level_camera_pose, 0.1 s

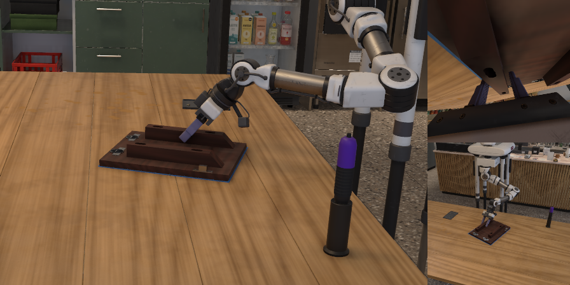R -41 552 1743, -62 77 13, -21 -1 -98, 44. Base. Camera 591, 1 31 95, 100 -5 0
R490638686438577513479499402044 B500500500

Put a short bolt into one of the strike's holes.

R493633685438577513479499402044
